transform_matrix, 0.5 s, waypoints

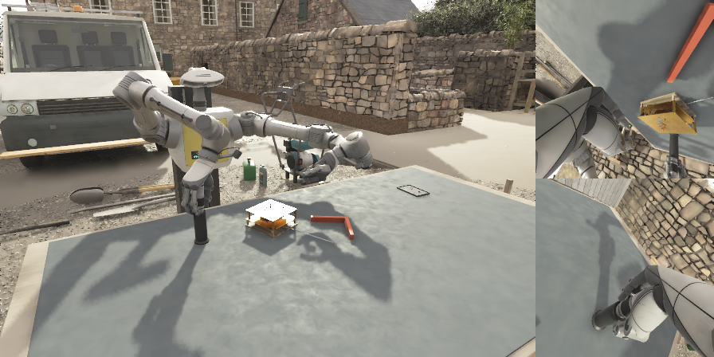R 700 -208 120, -8 0 -100, 51 -86 -5, 38, tips 14 20 134, 25 73 136, 7 76 135, -11 43 71. L 677 187 145, 3 -100 -9, 64 -5 77, 9, tips 16 -32 134, 16 -69 135, 7 -47 80, -11 -44 71. Base. Camera 1633 -456 549, -84 43 -33, 46 89 -1
right matrix: 0.857 0.509 -0.082 0.700 0.511 -0.860 0.005 -0.208 -0.068 -0.046 -0.997 0.120; gripper: 0.038; thumb: 0.014 0.020 0.134; index: 0.025 0.073 0.136; middle: 0.007 0.076 0.135; ring: -0.011 0.043 0.071
left matrix: 0.771 0.636 0.029 0.677 0.079 -0.049 -0.996 0.187 -0.632 0.770 -0.088 0.145; gripper: 0.009; thumb: 0.016 -0.032 0.134; index: 0.016 -0.069 0.135; middle: 0.007 -0.047 0.080; ring: -0.011 -0.044 0.071
base: 0.000 0.000 0.000

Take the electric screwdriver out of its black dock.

right matrix: 0.857 0.508 -0.085 0.700 0.511 -0.860 0.005 -0.208 -0.071 -0.048 -0.996 0.114; gripper: 0.011; thumb: 0.014 0.033 0.132; index: 0.025 0.066 0.134; middle: 0.006 0.066 0.133; ring: -0.011 0.044 0.067
left matrix: 0.771 0.637 0.029 0.678 0.079 -0.049 -0.996 0.187 -0.632 0.770 -0.088 0.145; thumb: 0.016 -0.033 0.135; index: 0.015 -0.069 0.136
